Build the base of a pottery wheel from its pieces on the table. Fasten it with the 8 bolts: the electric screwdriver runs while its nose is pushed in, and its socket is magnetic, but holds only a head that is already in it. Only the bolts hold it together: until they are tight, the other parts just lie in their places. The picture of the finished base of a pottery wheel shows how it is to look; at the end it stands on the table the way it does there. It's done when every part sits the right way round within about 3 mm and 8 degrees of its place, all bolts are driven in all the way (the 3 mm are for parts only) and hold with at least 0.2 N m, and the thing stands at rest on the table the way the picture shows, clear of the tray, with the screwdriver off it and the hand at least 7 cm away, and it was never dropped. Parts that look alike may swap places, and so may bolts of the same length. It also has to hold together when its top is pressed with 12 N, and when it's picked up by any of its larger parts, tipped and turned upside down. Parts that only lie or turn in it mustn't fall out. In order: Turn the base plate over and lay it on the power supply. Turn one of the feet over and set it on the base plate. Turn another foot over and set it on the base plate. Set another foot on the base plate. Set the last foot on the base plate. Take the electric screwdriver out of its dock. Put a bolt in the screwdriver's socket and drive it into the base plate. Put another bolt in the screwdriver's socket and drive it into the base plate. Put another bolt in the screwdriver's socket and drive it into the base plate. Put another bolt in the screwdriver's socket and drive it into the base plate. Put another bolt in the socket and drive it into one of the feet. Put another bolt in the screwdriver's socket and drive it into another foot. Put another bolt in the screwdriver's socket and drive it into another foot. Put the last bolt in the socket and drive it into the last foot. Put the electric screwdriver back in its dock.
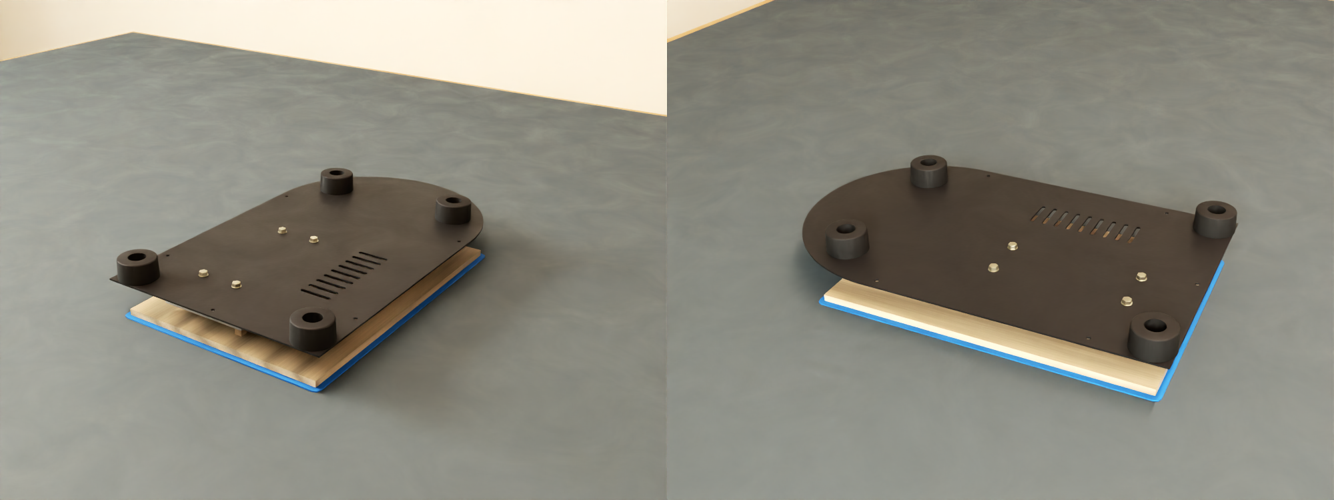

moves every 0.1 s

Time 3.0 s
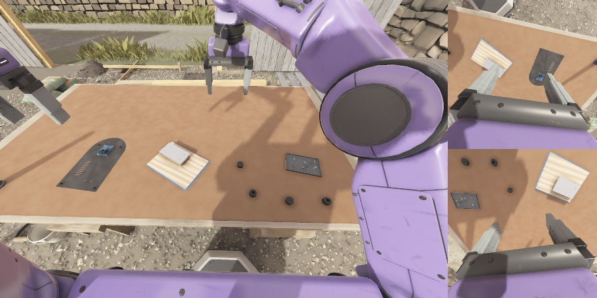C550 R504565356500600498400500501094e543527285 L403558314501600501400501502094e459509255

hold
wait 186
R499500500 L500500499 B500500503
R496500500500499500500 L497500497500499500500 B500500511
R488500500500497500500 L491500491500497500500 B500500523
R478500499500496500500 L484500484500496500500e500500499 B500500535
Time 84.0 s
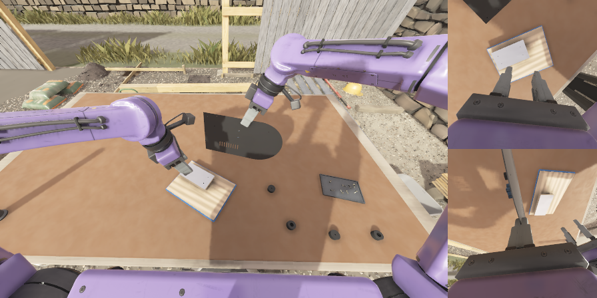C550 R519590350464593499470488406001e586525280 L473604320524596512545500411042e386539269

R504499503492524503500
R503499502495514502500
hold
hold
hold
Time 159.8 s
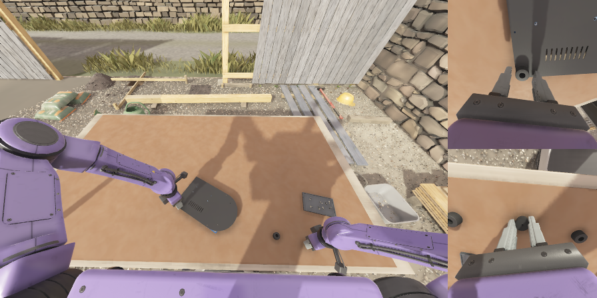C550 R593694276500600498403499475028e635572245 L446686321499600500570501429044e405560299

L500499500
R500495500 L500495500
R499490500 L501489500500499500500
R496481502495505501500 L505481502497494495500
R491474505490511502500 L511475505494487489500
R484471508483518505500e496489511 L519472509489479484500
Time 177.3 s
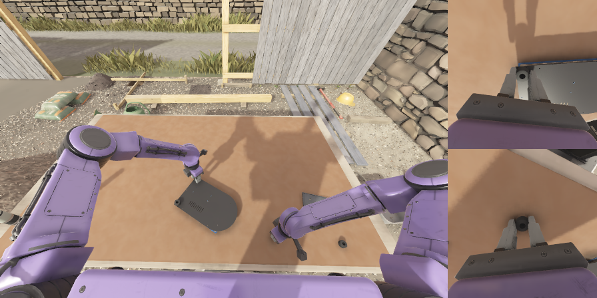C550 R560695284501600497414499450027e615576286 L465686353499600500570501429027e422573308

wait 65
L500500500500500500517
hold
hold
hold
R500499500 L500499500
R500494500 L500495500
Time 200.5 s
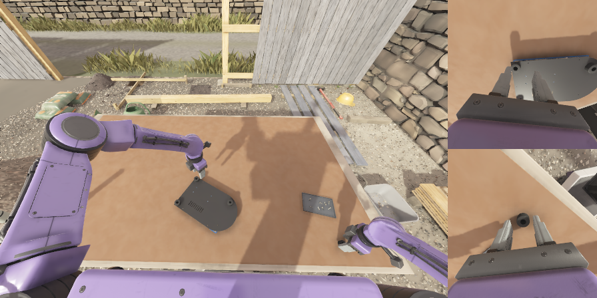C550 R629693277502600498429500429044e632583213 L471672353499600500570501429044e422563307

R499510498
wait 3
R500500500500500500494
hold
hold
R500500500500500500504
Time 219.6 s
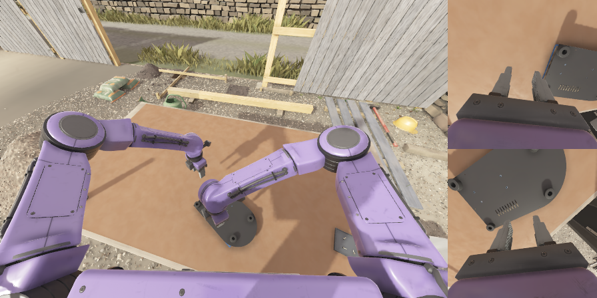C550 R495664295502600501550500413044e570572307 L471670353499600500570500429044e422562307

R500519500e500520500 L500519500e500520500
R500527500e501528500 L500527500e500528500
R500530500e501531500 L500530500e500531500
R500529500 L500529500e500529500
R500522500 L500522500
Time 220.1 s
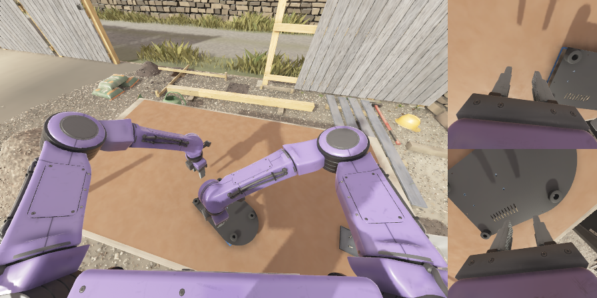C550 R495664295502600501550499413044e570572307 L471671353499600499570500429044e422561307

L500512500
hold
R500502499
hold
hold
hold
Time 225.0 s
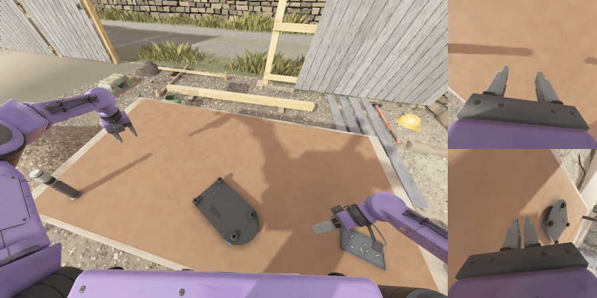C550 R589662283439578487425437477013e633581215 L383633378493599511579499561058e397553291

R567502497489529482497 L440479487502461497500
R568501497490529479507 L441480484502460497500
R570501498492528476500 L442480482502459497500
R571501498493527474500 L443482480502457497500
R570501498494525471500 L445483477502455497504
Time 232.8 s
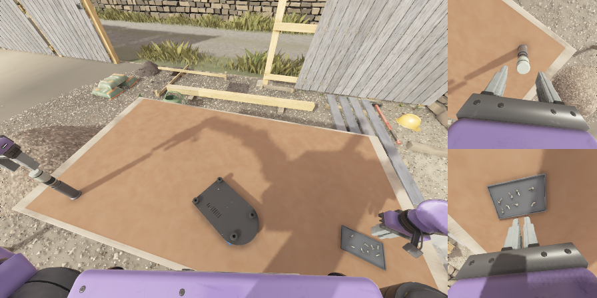C550 R642662280498600498411499546010e629574204 L324622324501600501400501491060e379550267

L500520500
L499531500
L499540499
L498544499
L498544499
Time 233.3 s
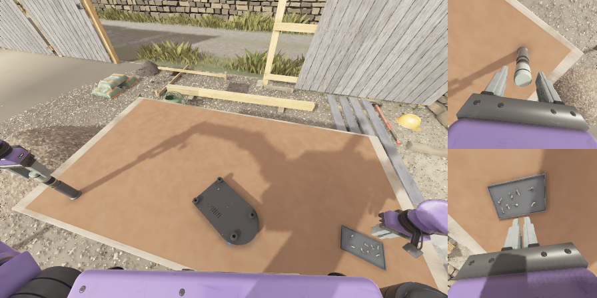C550 R642662280499600498411499546010e629574204 L323636324501600500400501491060e378555269

L499543499
L500536500
L500528500
L499520500
L500513500
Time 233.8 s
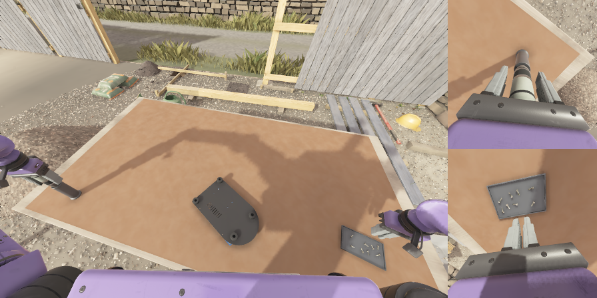C550 R642662280499600498411499546010e629574204 L323649324501600500400501491060e377562272

L500508500
hold
hold
hold
L500501500500500499488
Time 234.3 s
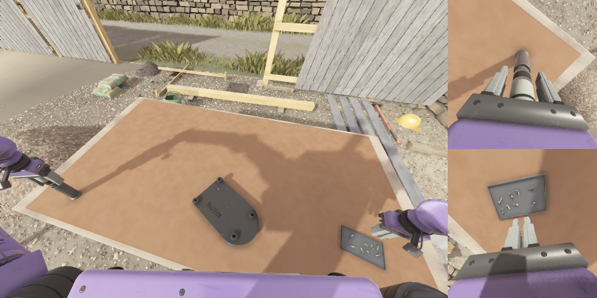C550 R642662280498600498411499546010e629574204 L323650324501600501400501491060e377564272

hold
hold
hold
L500501500500500500462
hold
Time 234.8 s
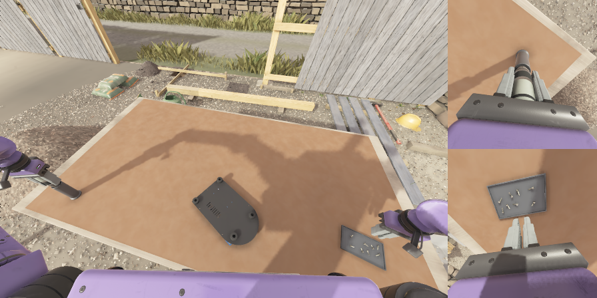C550 R642662280498600498411499546010e629574204 L323650324501600501400501491035e377564272

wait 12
L500498500
L500494500
L500483500
L500468500
L501454500
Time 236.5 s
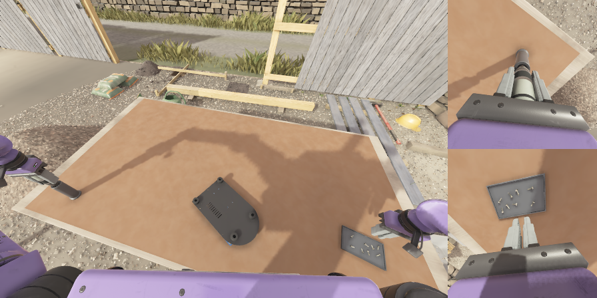C550 R642662280499600498411500546010e629574204 L323646324502600501400502491035e378561271

L501446500
L501441501
L500439501
L501441500
L501446499
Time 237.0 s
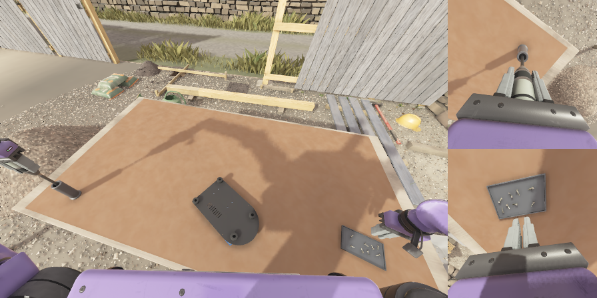C550 R642662280499600498411500546010e629574204 L323623324501600501400502491035e379551268

L501456499
L501467499
L501480500
hold
hold
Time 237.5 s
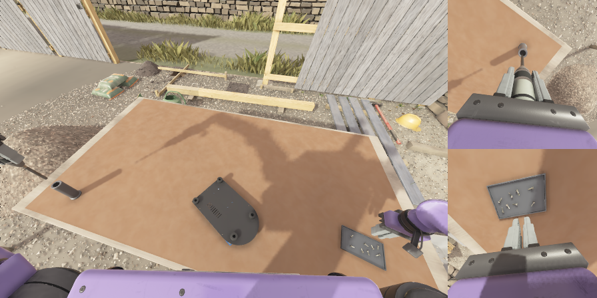C550 R642662280499600498411500546010e629574204 L323611324502600501400502491035e381547267

hold
hold
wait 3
R501500497 L502498503 B494500492
R505500489500502500500 L509498513500502500500 B482500476
R511499473500505500500 L521497528500505500500 B468501456
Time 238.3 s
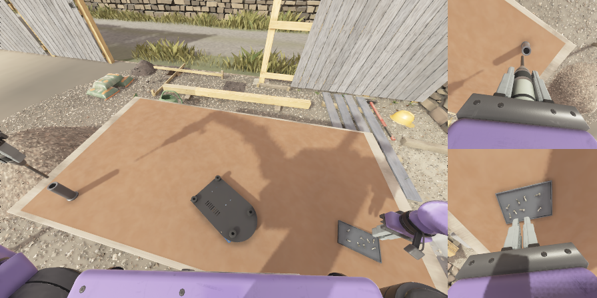C551 R643662278499600498411500547010e630573205 L325611326502600500400502492035e381547266

R517499458501508500500 L533495541500508501500 B457502441
R519500453501508501500 L538495545501508501500 B453503435
R514501465501506501500 L531497537501507500500 B456503440
R505500486500503500500 L513500519501503500500 B465502452
R495499511499499499500 L491502495500499499500 B478501471
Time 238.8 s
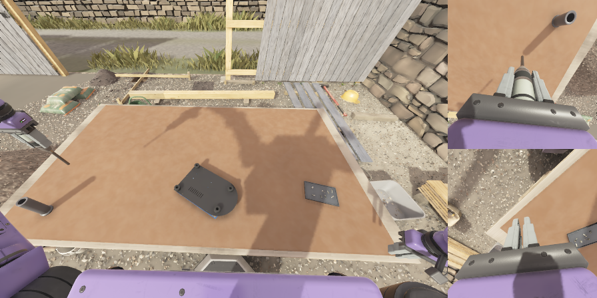C550 R647662267498600499416499554010e622572197 L335610342501600501400501501035e385549280

R487499532499494499500 L472503470500494499500
R483500543499492500500 L464502455500492499500
R484501541499492500500 L468501456500492500500
R488500527500494500500 L478499465
R494500513 L489497478499497501500
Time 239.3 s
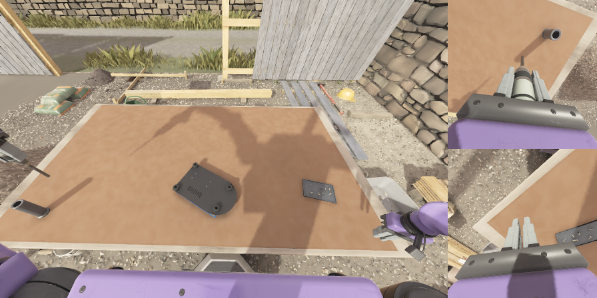C550 R642662279499600498411500546010e629573203 L324611325501600501400502492035e382547269

L496498489
L499499497
R500500502
hold
Le497502497
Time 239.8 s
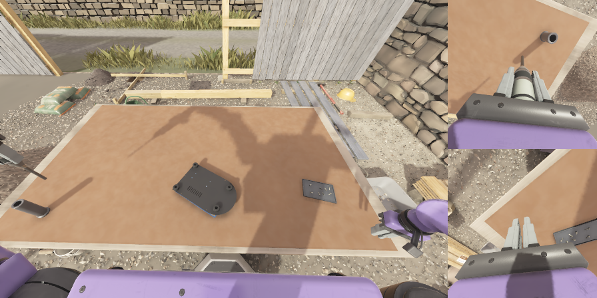C550 R642662280499600498411499545010e629573204 L323611324501600500400501491035e381547268

hold
hold
hold
hold
hold
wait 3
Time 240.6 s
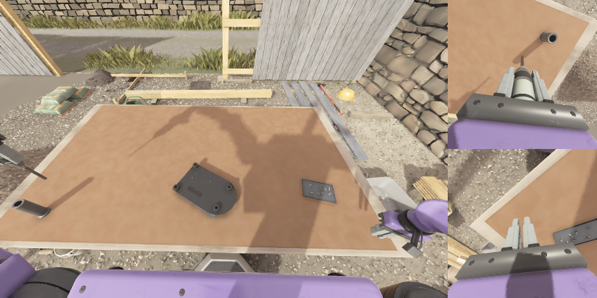C550 R642662280499600498411499545010e629573204 L323611324501600500400501491035e380548267

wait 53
R500500501500498500500
R500501503500493500500
R499502506499484500500
R498503510499471500500
R496504514499459501500
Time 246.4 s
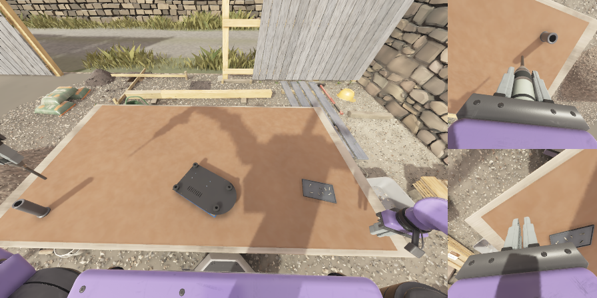C550 R641663282499600498405500531010e630574206 L323611324501600500400501491035e380548267

R495505518498448501500
R493506520498442501500
R492507521497439501500
R491508522497438501500
R491508523497438502500
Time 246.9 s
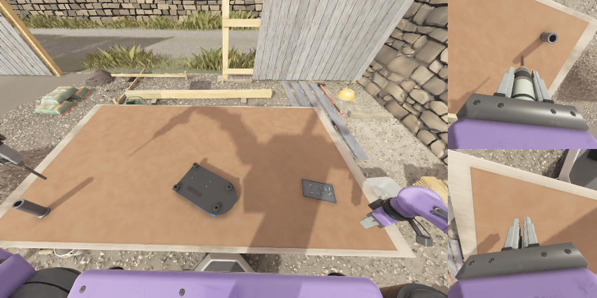C550 R639665290501600494412498453010e633577215 L323611324501600500400501491035e380548267

R490509524497438503500
R489509524497439503500
R488509525497438503500
R488509524497438504500
R488508525496438504500
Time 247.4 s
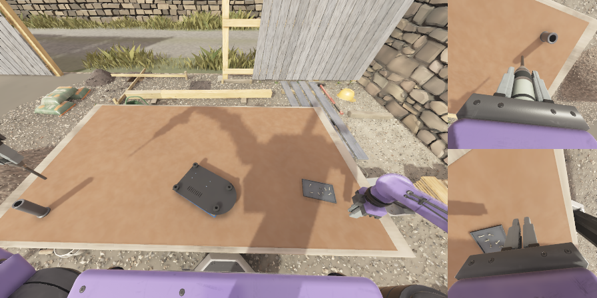C550 R635669300503600491473492404010e636579229 L323611324501600500400501491035e380548267

R488508524496439505500
R488508525496439505500
R488508525496439506500
R488508525495438507500
R489507524495438507500
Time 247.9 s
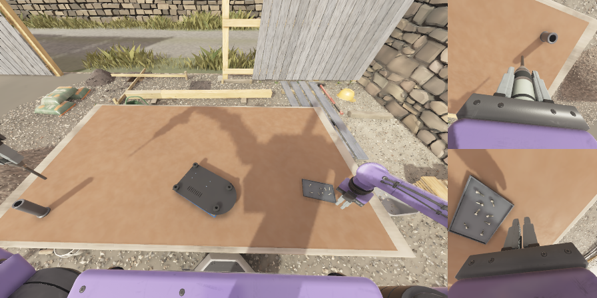C550 R629673311505599488565488425010e636580243 L323611324501600500400501491035e380548267

R489506523494438508500
R490506522494439509500
R491506522494441509500e492506529
R492506521495445509500
R493508517496454508500
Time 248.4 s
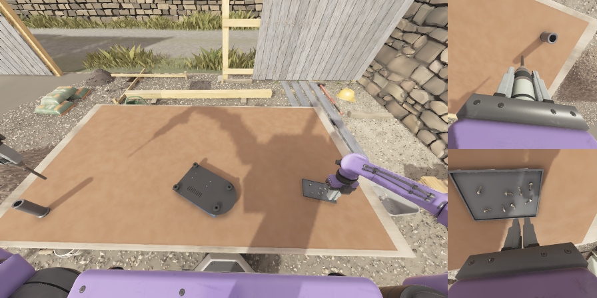C550 R624675321505598483600495502010e633582257 L323610324501600500400501491035e380548267

R495511511497470505500
R498513505499484502500
hold
hold
hold
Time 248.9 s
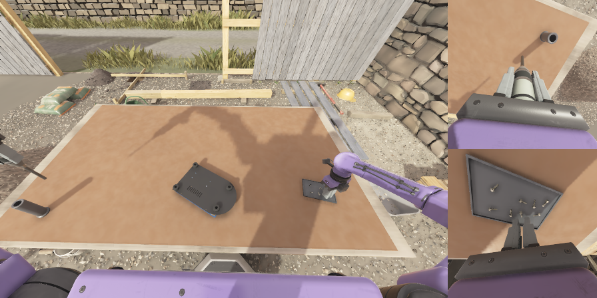C550 R623679324506598482596500530010e631583261 L323610324501600500400501491035e380548267

hold
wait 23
R500501500500501501500
R500502501500503501500
R500504501500505501500
R500505501500506500500
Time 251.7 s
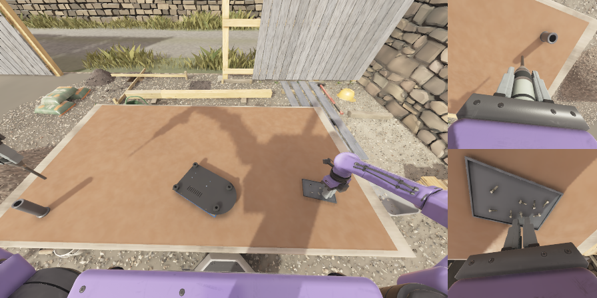C550 R623679324504598483596500527010e631584262 L323610324501600500400501491035e380548267

R501505501500505500500
R501506501
R501506500
R500507500
R500506500
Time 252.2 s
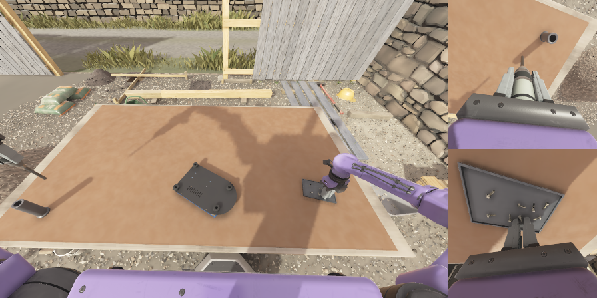C550 R623682324504598482597500523010e630584263 L323610324501600500400501491035e380548267

R500505500
R500500500
hold
hold
hold
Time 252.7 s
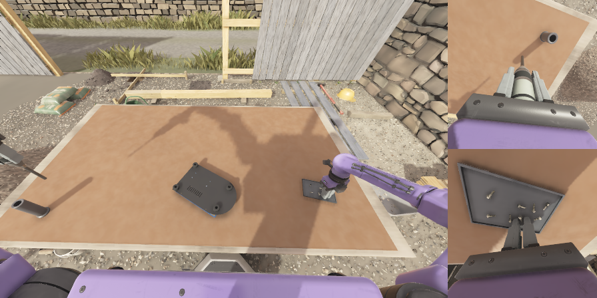C550 R623682324504598482597500522010e630584263 L323610324501600500400501491035e380548267

hold
hold
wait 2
R501500500500500500490
hold
R500500500
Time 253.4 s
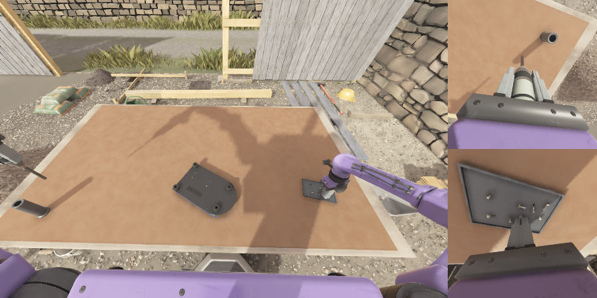C550 R623682324504598482597500523002e630584263 L323610324501600500400501491035e380548267

hold
hold
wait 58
R501498499
R501495499
R500492499
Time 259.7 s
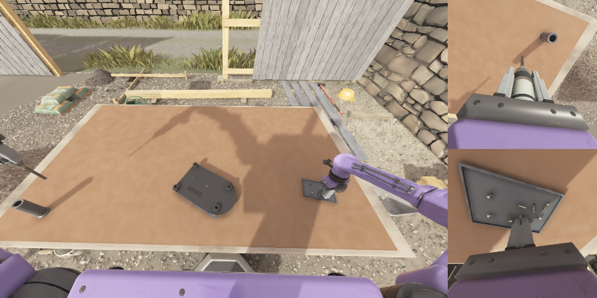C550 R623681324504598482597500523002e630584263 L323610324501600500400501491035e380548267

R500491500
R499493500
R500496500
hold
hold
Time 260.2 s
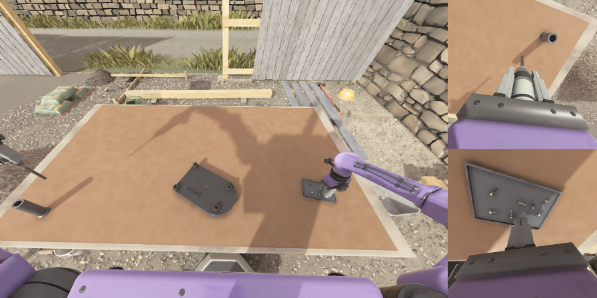C550 R623679324504598482597500523002e631583262 L323610324501600500400501491035e380548267

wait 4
L502498501
L506498507500499499500
L514498515500497499500
L524499527500495498500e506503514
L538499540501493497500
